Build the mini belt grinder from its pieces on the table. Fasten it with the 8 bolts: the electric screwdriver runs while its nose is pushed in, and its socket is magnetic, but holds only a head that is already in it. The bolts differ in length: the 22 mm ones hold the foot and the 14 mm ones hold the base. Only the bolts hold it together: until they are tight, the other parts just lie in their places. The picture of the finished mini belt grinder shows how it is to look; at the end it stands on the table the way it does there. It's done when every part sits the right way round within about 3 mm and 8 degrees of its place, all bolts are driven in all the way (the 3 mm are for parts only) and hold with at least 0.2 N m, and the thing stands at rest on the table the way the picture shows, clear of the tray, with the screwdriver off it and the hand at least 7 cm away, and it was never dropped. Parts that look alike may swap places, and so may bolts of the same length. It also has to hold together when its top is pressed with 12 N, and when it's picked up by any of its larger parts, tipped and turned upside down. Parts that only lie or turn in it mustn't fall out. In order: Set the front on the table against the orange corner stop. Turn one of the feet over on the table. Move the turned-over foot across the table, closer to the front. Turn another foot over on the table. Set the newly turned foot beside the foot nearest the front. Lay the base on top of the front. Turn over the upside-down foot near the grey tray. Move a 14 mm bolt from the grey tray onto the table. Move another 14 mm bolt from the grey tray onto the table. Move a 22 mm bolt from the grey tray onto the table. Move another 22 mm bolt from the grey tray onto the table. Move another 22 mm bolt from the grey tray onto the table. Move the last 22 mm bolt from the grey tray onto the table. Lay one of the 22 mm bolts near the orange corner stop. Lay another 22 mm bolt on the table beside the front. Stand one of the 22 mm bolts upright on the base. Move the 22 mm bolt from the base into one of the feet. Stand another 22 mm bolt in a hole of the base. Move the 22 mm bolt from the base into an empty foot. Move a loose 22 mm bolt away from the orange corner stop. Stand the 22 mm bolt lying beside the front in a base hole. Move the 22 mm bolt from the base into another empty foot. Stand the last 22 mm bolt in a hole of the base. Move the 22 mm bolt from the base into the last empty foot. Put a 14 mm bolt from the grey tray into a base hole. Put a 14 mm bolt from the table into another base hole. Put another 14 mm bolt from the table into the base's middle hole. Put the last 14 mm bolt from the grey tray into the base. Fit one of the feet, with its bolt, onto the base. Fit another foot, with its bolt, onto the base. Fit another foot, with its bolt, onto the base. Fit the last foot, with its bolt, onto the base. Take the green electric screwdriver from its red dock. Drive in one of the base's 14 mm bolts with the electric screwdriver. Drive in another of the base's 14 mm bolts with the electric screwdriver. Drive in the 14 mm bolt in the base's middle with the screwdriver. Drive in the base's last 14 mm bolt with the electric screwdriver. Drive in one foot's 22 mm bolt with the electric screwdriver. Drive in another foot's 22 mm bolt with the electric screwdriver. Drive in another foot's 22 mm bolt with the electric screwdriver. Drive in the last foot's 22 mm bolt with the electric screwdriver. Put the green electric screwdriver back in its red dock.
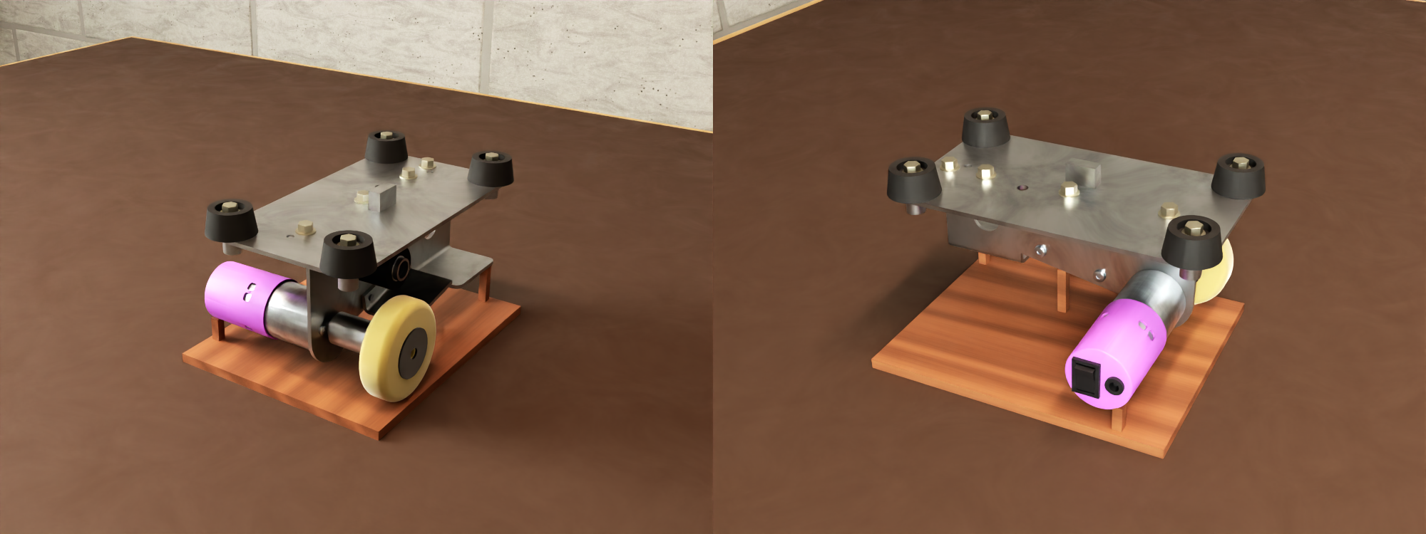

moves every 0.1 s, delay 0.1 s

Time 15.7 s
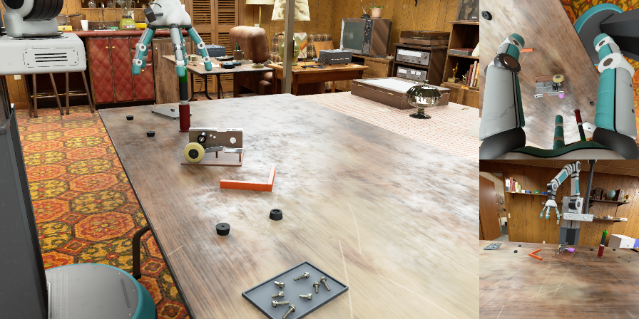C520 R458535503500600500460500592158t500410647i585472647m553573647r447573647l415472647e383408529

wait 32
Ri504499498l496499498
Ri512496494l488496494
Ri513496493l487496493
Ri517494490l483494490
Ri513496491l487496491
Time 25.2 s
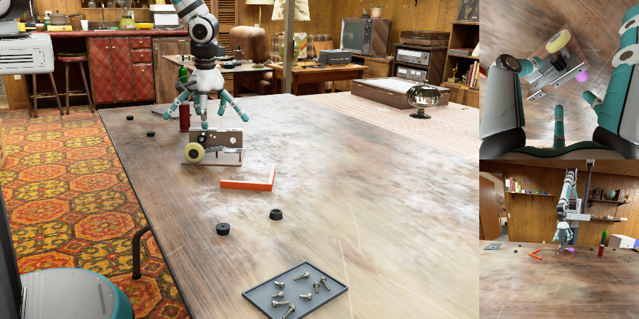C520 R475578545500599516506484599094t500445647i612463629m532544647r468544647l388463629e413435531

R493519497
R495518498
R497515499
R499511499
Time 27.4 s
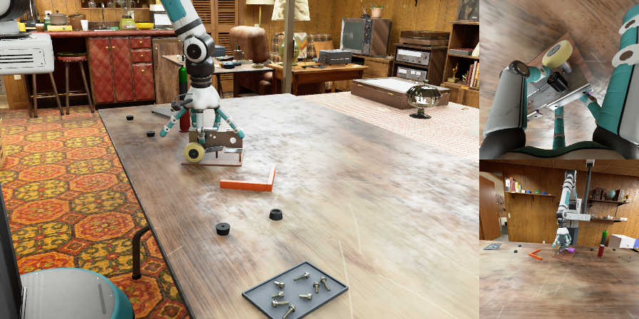C520 R473589545501599516505484599066t500463647i612463629m524534647r474536647l388463629e418441531

Rt500505500
Rt500505500
Rt500505500m500499500
Rt500503499m498497499r502497499
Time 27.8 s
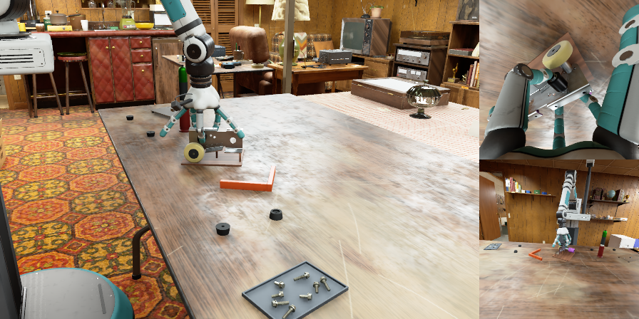C520 R473589544501599516505484599063t500469647i612463629m525535647r474537647l388463629e418441531

Rt500510495i498501502m493490497r507490497l502501502
Rt500518491i495501504m489484494r511484494l505501504
Rt500521489i494502505m489483493r512482493l506502505
Rt500521489i494502505m491484493r508482494l506502505
R500497500501500500500t500521489i494502505m494483494r503486496l506502505
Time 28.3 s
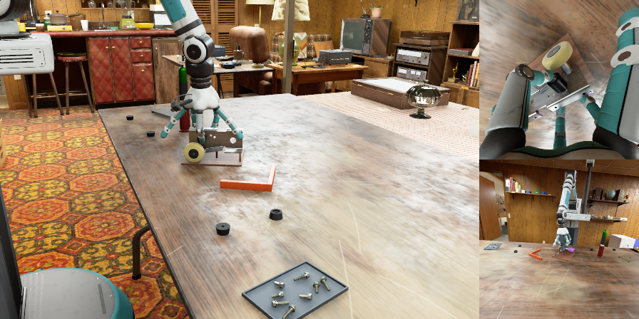C520 R472590544501599515505485599053t500472646i609465632m520532646r481532645l391465632e418441531

R500497500t500521490i494502505m496484495r501487497l506502505
Ri494502504m498485496r500489497l506502504
R500494500t500518491i494502504m501487496l506502504
Ri494502504m501486496r500490497l506502504
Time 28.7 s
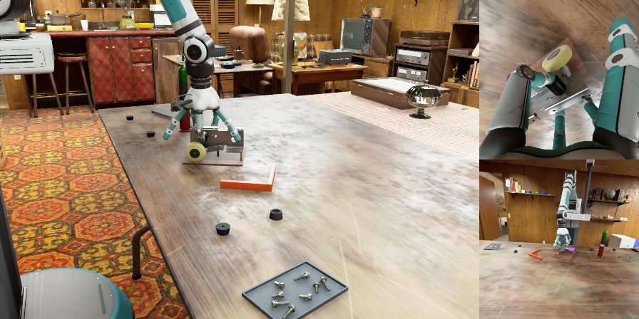C520 R472590544501599515506485599044t500475644i602467638m516528644r482528644l398467638e418441532

R500493499i493502504m502486496r499490497l507502504
R499491499i493502504l507502504
R499485499i493502504m502487497r498491498l507502504
R499480498m503488497r497490498l505502503
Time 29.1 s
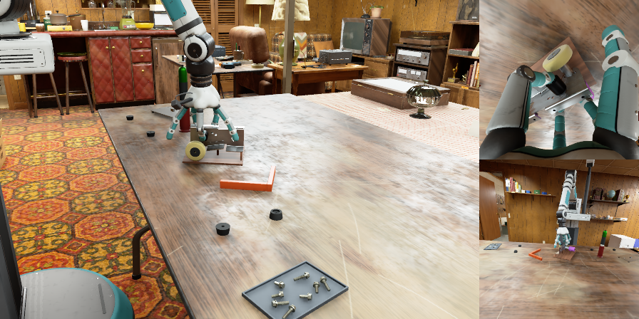C520 R473589544501599515505485599043t500474645i594469642m516526644r483527644l406469642e418440531

R500477498502502500500
R501478498501506501500m504490498r496489498
R502482498500511502500r496489497
R504488498500517502500m505489497r495489497
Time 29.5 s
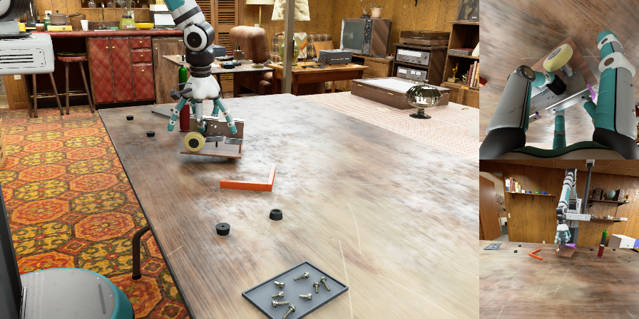C520 R473581544500599516509484598042t500474645i590471645m517524644r483526644l411471645e414435531

R505493498500522503500m505489497
R504496498500524504500r495489497
R503497499500524504500m506489497r494489497
R503497498500524503500m506489498
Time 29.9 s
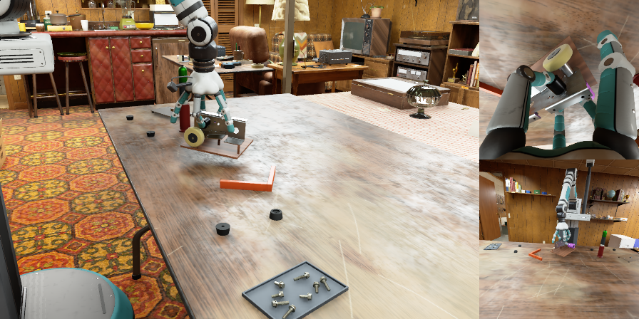C520 R475579543500599514539487591042t500474645i590471645m516524644r482526644l411471645e414435531

R504496498499525503500t500519490m507489498r493489498
R503497497499525503500r493490498
R504497498499524502500m508488497r492490498
R504497498499524502500
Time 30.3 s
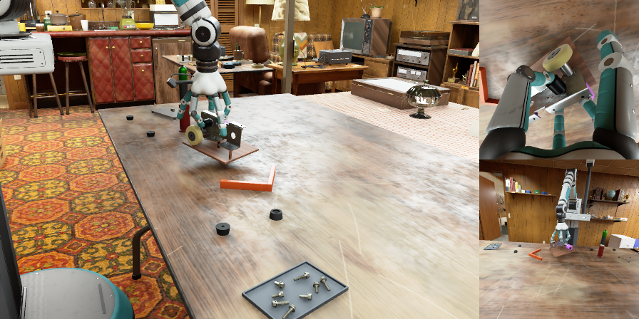C520 R476579542499599512570492571041t500474645i590471645m517524644r482525644l411471645e414436531

R504496498499525502500r491490498
R504496497499525503500m509489497
R504496497499525503500r490490498
R505496498499525502500m510489498
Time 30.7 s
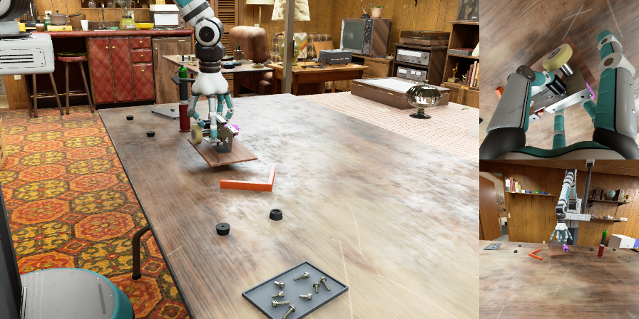C520 R478580542499599510591497541041t500474645i590471645m517524644r482525644l411471645e415437531

R504496498498524502500t500520489
R504495498498524502500m511489498r489490498
R504496497498525502500m511488498r489490499
R504496497498525502500r488490499
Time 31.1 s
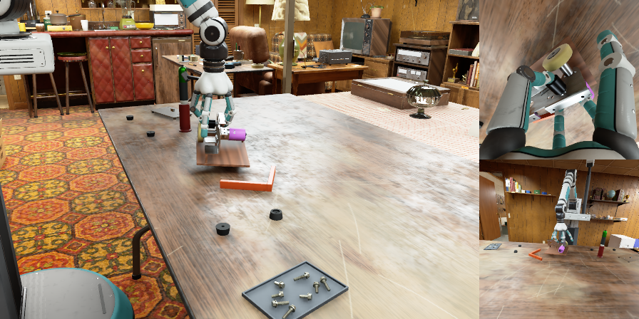C520 R480580541498600508599502510041t500474645i590471645m517524644r482525644l411471645e417439531

R503497497498524502500
R504496497498524501500
R504496497497525501500r488489498
R503496498497525501500
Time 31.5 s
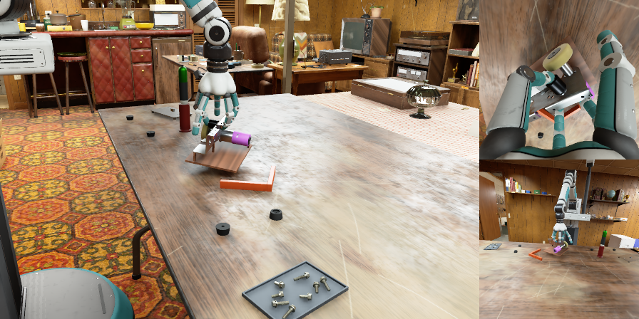C520 R482580540497600507596505473042t500474645i590471645m517524644r482525644l411471645e418440531

R503496499498525501500
R504496498498525501500
R504497497497525502500
R504497498497524502500
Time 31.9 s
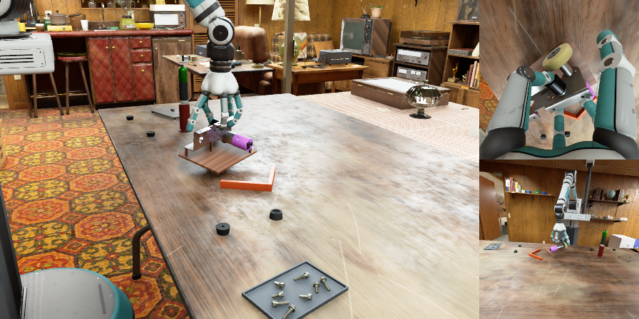C520 R485580539496600504577506436041t500474645i590471645m517524644r482525644l411471645e418441531

R504497499497524501500
R503496498497525500500
R503496498497525501500m511489498
R504496498497525501500
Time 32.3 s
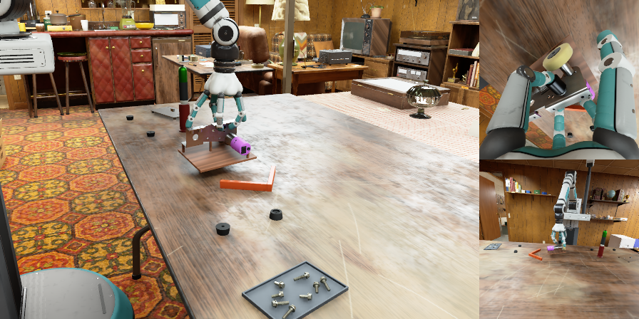C520 R486580538495600502548504412041t500474645i590471645m517524644r482525644l411471645e420443532

R504497498497525501500
R503496498497524501500
R504495498496524500500
R504496497496525500500
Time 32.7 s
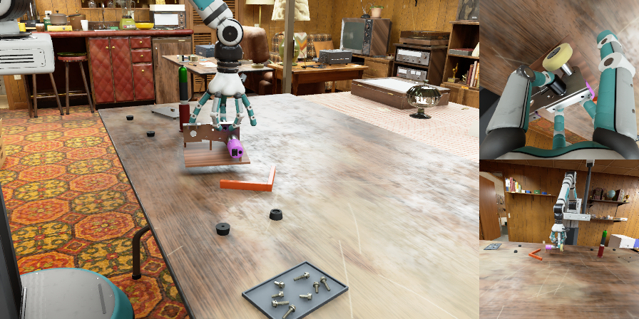C520 R488580537493600500513501401041t500474645i590471645m517524644r482525644l411471645e421445532

R503497497497525501500
R503496497497525501500
R504495498496524500500
R504496499496524500500
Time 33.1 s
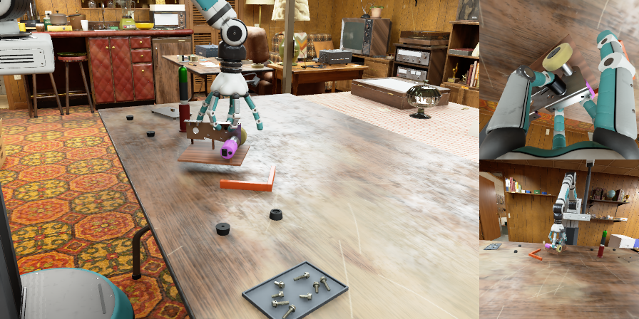C520 R490580536492600498475496403041t500474645i590471645m517524644r482525644l411471645e422446532

R503498499497523500500
R502501498497520501500t500520488
R501505498498515501500
R500510499499508500500
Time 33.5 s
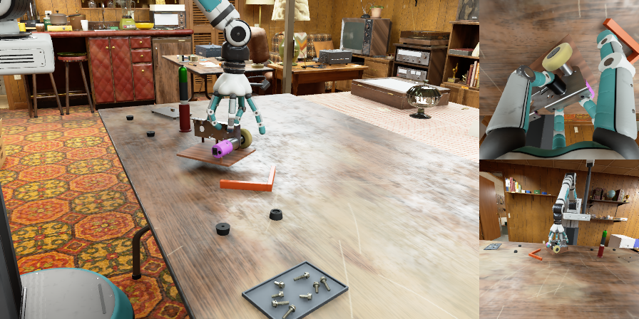C520 R492581535491600496445492417041t500474645i590471645m517523644r482525644l411471645e423448532

R499511500499503500500t500523488m509487497r490486497
R499510500
R500506500
R500504500
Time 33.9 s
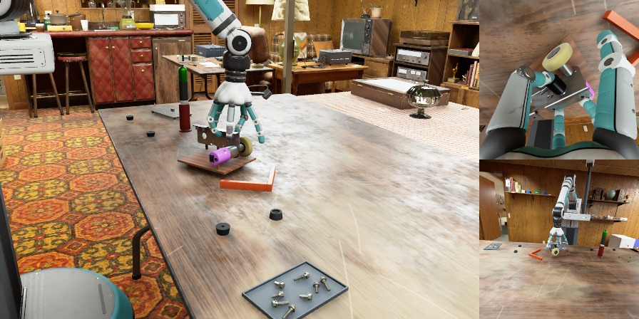C520 R492587535491600496439491422040t500474645i590471645m516523644r482525644l411471645e426452532

R500502499
R499501499m510489498
R499499499
Rt500523487
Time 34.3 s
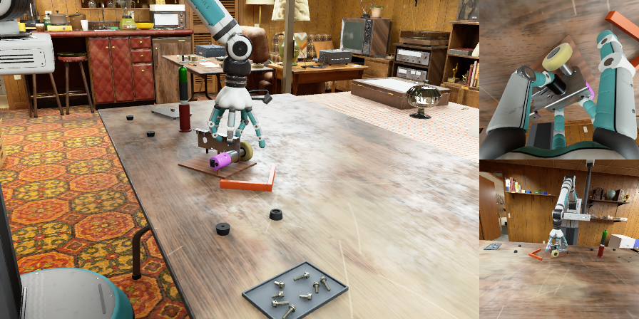C520 R493590535491600496439491422040t500474645i590471645m516522644r482525644l411471645e427454532

R499497500
hold
hold
hold
hold
Rt500524486
hold
R499498500
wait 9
Rm511489499
hold
hold
hold
R498501500501500500500t500517491m507492499r493491499
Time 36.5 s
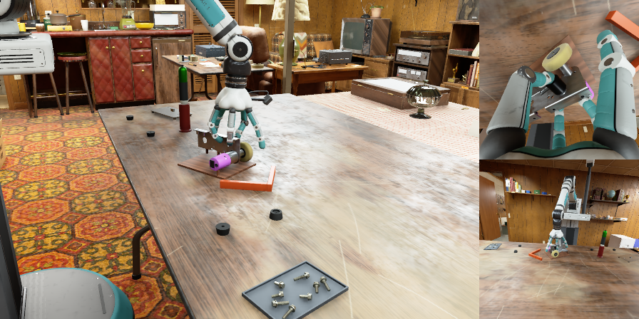C520 R493591535491600496439491422040t500475645i590471645m516523644r482525644l411471645e427455533

Rt500505498m502498500r498497500
Rt500499500m501500500r499500500
Rt500499500m501500500r499501500
Rt500499500m501500500r499500500
Rt500499500m502500500r498500500
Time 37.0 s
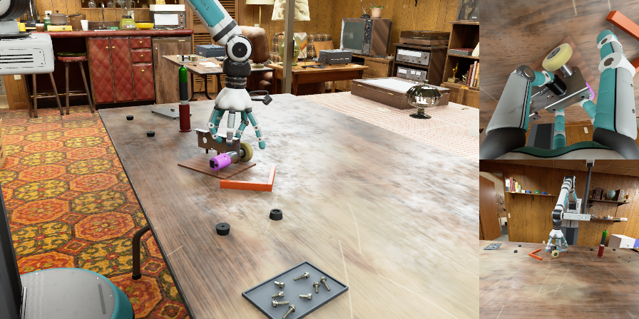C520 R493591535491600497438492422042t500473646i590471645m516524645r483526645l411471645e427455532

Rt500497500m503502500r496502500
R499500500t500489500i509497495m507507501r492507501l491497495
Rt500483500i513496492m511512501r488513501l487496492
Rt500483500i515495491m514516501r485516501l485495491
Rt500487500i513496491m513515500r484518500l486495490
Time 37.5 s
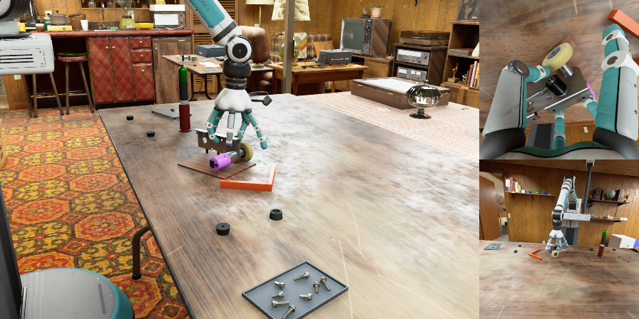C520 R492591535491600496439492421067t500459646i599468640m524533646r475535645l402468640e427455532

Rt500490501i511497492m507510501r492511501l489496491
Rt500493501r497505501l495498495
Ri504499496r501500501l496499496
R499498499t500498500r502498500l498499498
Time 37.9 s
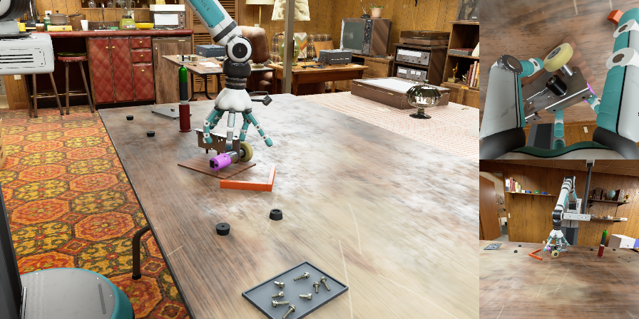C520 R492591535491600496439492421097t500447647i611464631m533545647r464548646l392465634e427455532

R499493500i502499498r502497500l495498495
R499487500r502497500
R497479500r502498500
R494474499l497500498
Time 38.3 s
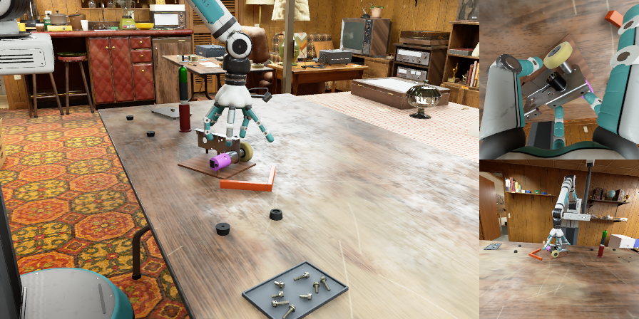C520 R492588535491600496439492421095t500445647i613463629m533545647r467545647l392464633e426453532

R489474499
R485477499l496499496
R486483499
R490488499
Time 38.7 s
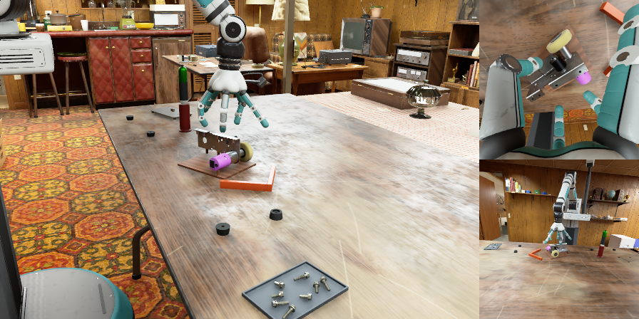C520 R488577535491600497439492421095t500445647i613463629m533545647r467545646l389464631e421444532

R494494499
hold
hold
hold
hold
